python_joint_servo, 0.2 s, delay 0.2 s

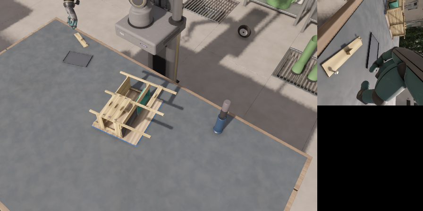R joints 63 59 -20 81 -123 -82 -12, 270 -380 71, 48 -13 -87, 27 96 1, 12, tips 14 22 91, 14 57 92, 5 37 62. Torso joints 570. Base. Camera 1042 854 1138, -48 -35 -81, -60 80 1
arm.servo_j([1.101, 1.031, -0.357, 1.405, -2.143, -1.434, -0.209])
arm.gripper.move(0.012)
arm.move_thumb(0.014, 0.022, 0.091)
arm.move_index(0.014, 0.057, 0.092)
arm.move_middle(0.005, 0.037, 0.062)
torso.move(0.570)
base.move(0.000, 0.000, 0.000)

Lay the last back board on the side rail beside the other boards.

arm.servo_j([0.945, 1.024, -0.438, 1.323, -2.255, -1.487, 0.133])
arm.gripper.move(0.016)
arm.move_thumb(0.014, 0.019, 0.091)
arm.move_index(0.014, 0.059, 0.092)
